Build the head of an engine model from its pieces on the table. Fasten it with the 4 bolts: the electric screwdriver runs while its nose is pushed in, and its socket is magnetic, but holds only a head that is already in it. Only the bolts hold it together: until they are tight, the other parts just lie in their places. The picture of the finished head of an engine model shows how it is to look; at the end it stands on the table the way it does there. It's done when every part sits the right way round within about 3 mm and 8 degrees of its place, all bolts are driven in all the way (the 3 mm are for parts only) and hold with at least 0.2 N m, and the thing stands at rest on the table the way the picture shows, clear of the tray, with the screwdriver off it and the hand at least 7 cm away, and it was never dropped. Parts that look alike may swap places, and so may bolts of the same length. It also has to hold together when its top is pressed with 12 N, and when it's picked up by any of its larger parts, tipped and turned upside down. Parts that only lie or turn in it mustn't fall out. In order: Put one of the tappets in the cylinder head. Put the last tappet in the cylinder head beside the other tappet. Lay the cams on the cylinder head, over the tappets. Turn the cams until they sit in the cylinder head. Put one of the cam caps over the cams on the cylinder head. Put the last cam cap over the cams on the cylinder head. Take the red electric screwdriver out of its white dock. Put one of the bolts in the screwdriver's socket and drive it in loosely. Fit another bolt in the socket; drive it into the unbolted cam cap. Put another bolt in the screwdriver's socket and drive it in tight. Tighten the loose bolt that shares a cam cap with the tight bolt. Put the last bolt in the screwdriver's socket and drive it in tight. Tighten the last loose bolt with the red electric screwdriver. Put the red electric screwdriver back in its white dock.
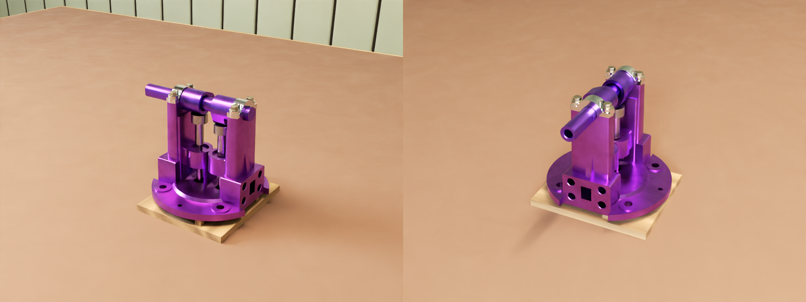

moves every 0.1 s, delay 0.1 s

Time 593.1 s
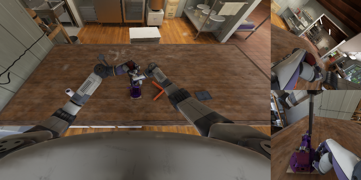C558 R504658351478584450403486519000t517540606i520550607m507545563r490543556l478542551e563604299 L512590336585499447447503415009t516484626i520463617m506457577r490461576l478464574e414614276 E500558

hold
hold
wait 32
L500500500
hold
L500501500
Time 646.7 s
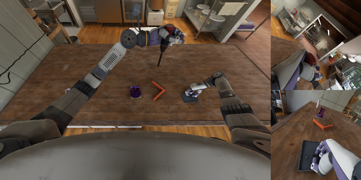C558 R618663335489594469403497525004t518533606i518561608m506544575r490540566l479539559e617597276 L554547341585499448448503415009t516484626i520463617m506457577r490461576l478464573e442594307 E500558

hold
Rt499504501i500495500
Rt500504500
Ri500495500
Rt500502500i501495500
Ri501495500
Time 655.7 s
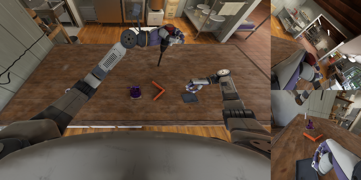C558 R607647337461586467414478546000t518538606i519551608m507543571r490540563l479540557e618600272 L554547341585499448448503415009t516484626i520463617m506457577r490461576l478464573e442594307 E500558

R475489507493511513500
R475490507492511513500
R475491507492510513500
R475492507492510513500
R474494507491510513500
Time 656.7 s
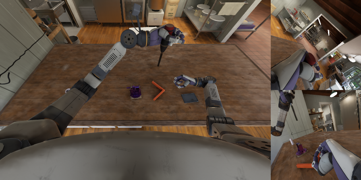C558 R577636345416544468451467581000t518538606i519551608m507543571r490540563l479540557e606613267 L554547341585499448448503415009t516484626i520463617m506457577r490461576l478464573e442594307 E500558

R472496505488506512500e486511493
R471496506488506512500
R472496505488505513500
R472496505488504513500
R471496504488504513500
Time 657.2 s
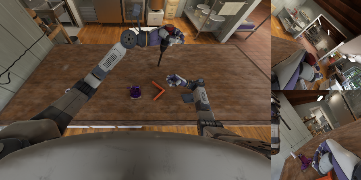C558 R562633349406516470467477591000t518538606i519551608m507543571r490540563l479540557e597619264 L554548341585499447448503415009t516484626i520463617m506457577r490461576l478464573e442594307 E500558

R471496503488503513500
R472496502487502513500
R472496501487502513500
R472495501488501513500
R475493500490500511500
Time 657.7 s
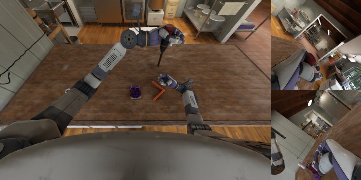C558 R547630350405486474475492596000t518538606i519551608m507543571r490540563l479540557e586625261 L554548341585499447448503415009t516484626i520463617m506457577r490461576l478464573e442594307 E500558

R479492498493500508500
R485493498496501504500
R492494498498500502500
R496496499
R499498500500500500500
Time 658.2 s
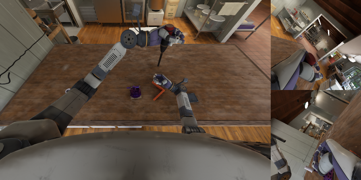C558 R538625350407473476475499597000t518538606i519551608m507543571r490540563l479540557e580628258 L554548341585499448448503415009t516484626i520463617m506457577r490461576l478464573e442594307 E500558

hold
hold
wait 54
L500501500501501500500
R499500499498500502500 L499506499501503500500
R499500500497500503500 L498513498500505501500
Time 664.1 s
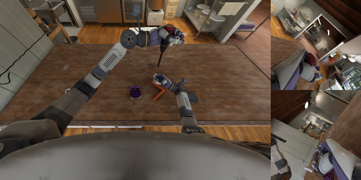C558 R538625350407473476475499597000t518538606i519551608m507543571r490540563l479540557e579628258 L554548341585499447447504415009t516484626i520463617m506457577r490461576l478464573e442594307 E500558

L497522497500509501500
L497530496500512500500
L497535495500513501500
L497535495501513501500
R500500499 L497530496501511500500
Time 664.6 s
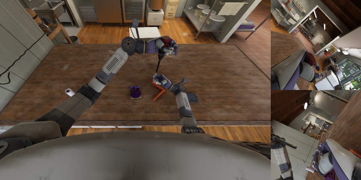C558 R538625350407470476475501597000t518538606i519551608m507543571r490540563l479540557e579628257 L552561339575499433433503425009t516484626i520463617m506457577r490461576l478464573e446600303 E500558

L498526497500508500500t500484496i501508498
L499519498t500480494
L499514499501502501500t501483495i502508497
L500508500t501492498i502508496m500500496
R500499500 L500504500t501494499
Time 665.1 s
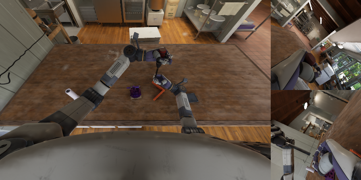C558 R538625350407470476475501597000t518538606i519551608m507543571r490540563l479540557e579628257 L550574338566499425425503434000t515474623i520465619m506458577r490461576l478464573e449604300 E500558

Li502509495
R500500500 L500500499i502510494
hold
Li502511493
hold
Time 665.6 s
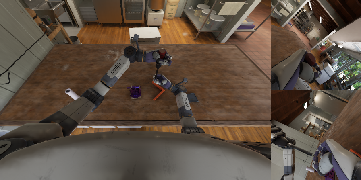C558 R538625350407470476475501597000t518538606i519551608m507543571r490540563l479540557e579628257 L551575337566499424425504434000t515475623i520465619m506458577r490461576l478464573e449604300 E500558

hold
hold
hold
Lt502493498
Li502510494
hold
hold
Lt501494499i502511493
hold
hold
Lt502493499i503511492
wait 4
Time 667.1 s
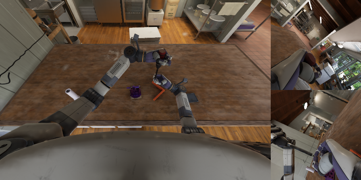C558 R538625350407470476475501597000t518538606i519551608m507543571r490540563l479540557e579628257 L551575337566499424425503434000t516476623i520468617m506458577r490461576l478464573e449604300 E500558

Li502510493
hold
R502499500500500499500
R504499500500500498500
R504498499
R501499499
Li503511493
hold
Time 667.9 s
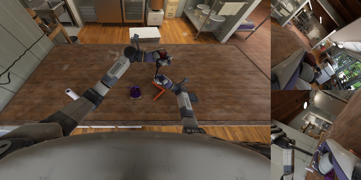C558 R539625350407472476475501597000t518538606i519551608m507543571r490540563l479540557e580628257 L551575337566499424425503434000t516476623i520468617m506458577r490461576l478464573e449604300 E500558

hold
hold
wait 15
R500500500501501500500
R501499500
R501499500500502500500
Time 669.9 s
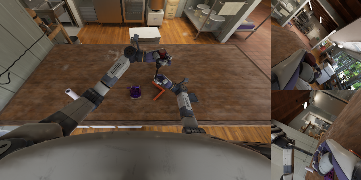C558 R539625350407472477476500597000t518538606i519551608m507543571r490540563l479540557e580628257 L551575337566499424425503434000t516476623i520467618m506458577r490461576l478464573e449604300 E500558

R501499500
R500499500
hold
R499499499
R500499499
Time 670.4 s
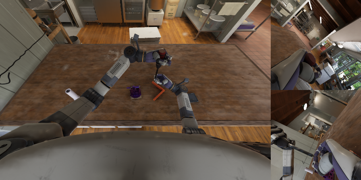C558 R539624350406472479478501597000t518538606i519551608m507543571r490540563l479540557e580628256 L551575337566499424425503434000t516476623i520467618m506458577r490461576l478464573e449604300 E500558

hold
hold
R500500501
R499500501
R498499500
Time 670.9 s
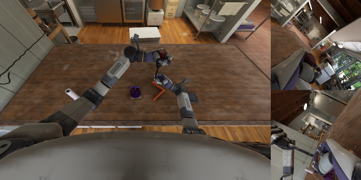C558 R539624350406472479477501597000t518538606i519551608m507543571r490540563l479540557e580628256 L551575337566499424425503434000t516476623i520468618m506458577r490461576l478464573e449604300 E500558

R499499499
R500500498
hold
R500499500
hold
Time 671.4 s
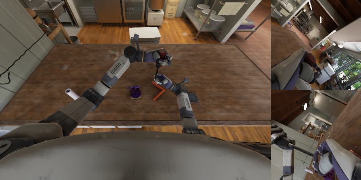C558 R539624350406472478477501597000t518538606i519551608m507543571r490540563l479540557e580628256 L551575337566499424425503434000t516476623i520468618m506458577r490461576l478464573e449604300 E500558

hold
hold
hold
hold
hold
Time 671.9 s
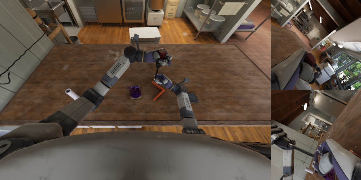C558 R539624350406472478477501597000t518538606i519551608m507543571r490540563l479540557e580628256 L551575337566499424425503434000t516476623i520468617m506458577r490461576l478464573e449604300 E500558

hold
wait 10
R500501500
R501503500
R500503499
hold
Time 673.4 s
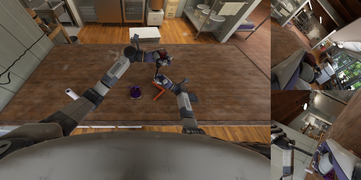C558 R539625350406472478477500597000t518538606i519551608m507543571r490540563l479540557e580628256 L551575337566499424425503434000t516476623i520468617m506458577r490461576l478464573e449604300 E500558

R500500500
R500498500e505500500
hold
hold
L500499500
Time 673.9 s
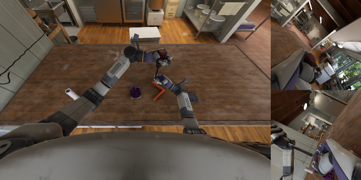C558 R539624350406472478477501597000t518538606i519551608m507543571r490540563l479540557e581628256 L551575337566499424425503434000t516476623i520468617m506458577r490461576l478464573e449604300 E500558

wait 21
R500499500500498501500
R500499500499495502500
R500500501498492503500
R500500501497491503500
R500500501498493503500
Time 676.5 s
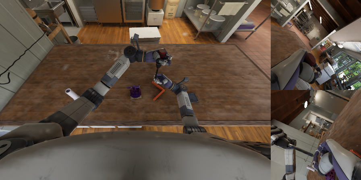C558 R539624350409469473471501596000t518538606i519551608m507543571r490540563l479540557e581627260 L551575338566499424425503434000t516476623i520468617m506458577r490461576l478464573e449604300 E500558

R500499500
R499498500
hold
R500499499
R501499499
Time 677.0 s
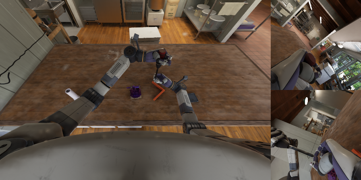C558 R539623350412466468465502594000t518538606i519551608m507543571r490540563l479540557e581626263 L551575338566499424425504434000t516476623i520468617m506458577r490461576l478464573e449604300 E500558

R501500500
R500500501
R499499501
R498499500
R499500498
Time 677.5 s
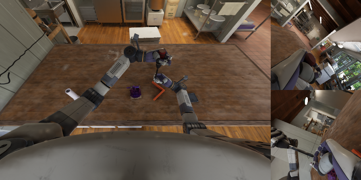C558 R539623350412466468465502594000t518538606i519551608m507543571r490540563l479540557e581626263 L551575338566499424425504434000t516476623i520468617m506458577r490461576l478464573e449604300 E500558

hold
hold
R501499500
hold
hold
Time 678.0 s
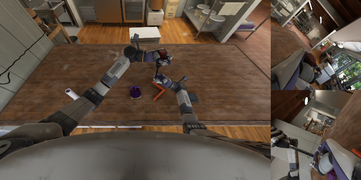C558 R539623350412466468465502594000t518538606i519551608m507543571r490540563l479540557e581626262 L551575337566499424425503434000t516476623i520468617m506458577r490461576l478464573e449604300 E500558

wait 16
Li502511493
hold
Lt502492499
R499500500 Lm501500496
hold
hold
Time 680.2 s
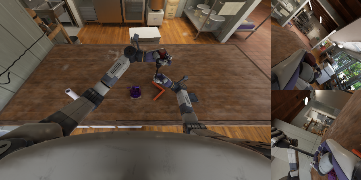C558 R539623350412466468465502594000t518538606i519551608m507543571r490540563l479540557e581626262 L551575338566499424425503434000t516476623i520467618m506458577r490461576l478464573e449604300 E500558

R500500500
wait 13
Rt500501500i500499500
Rt500498500i500502500
Rt500496500i499504500
R500500500t500493500i499509500
Rt500496500m500500502r500500502l500500502
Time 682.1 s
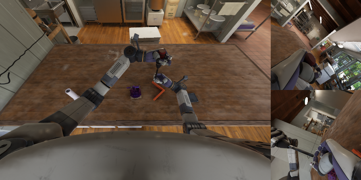C558 R539623350412466468465502594000t518537606i519552608m507543571r490540563l479540557e581626263 L551575338566499424425503434000t516476623i520468618m506458577r490461576l478464573e449604300 E500558

Rt500499500
Rm500500502r500500502
R501500500m500500502r500500502l500500501
R504502501
R508504503
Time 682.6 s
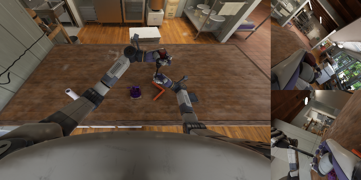C558 R540623350412466468465502594003t518534606i518560608m507543573r490540565l479540559e581626263 L551575338566499424425504434000t516477623i520468617m506458577r490461576l478464573e449604300 E500558

R514506505
R517505507501499499500t500504501i501495500 L498500500
R516501508503498498500 L492500499
R509496508506496496500t500504500i501495500 L483500498
R500490509510494493500i500495500 L471501496500500501500e474503495
